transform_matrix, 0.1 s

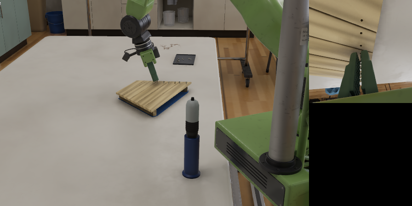R 758 174 801, -6 -29 -95, 98 -22 0, 6. Base. Camera -717 714 1381, 86 -31 -39, -35 -94 -2
matrix: 0.208 0.976 -0.064 0.758 0.932 -0.218 -0.290 0.174 -0.298 0.000 -0.955 0.801; gripper: 0.006
base: 0.000 0.000 0.000

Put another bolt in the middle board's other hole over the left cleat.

matrix: 0.208 0.976 -0.063 0.759 0.932 -0.217 -0.290 0.176 -0.297 0.002 -0.955 0.796; gripper: 0.000
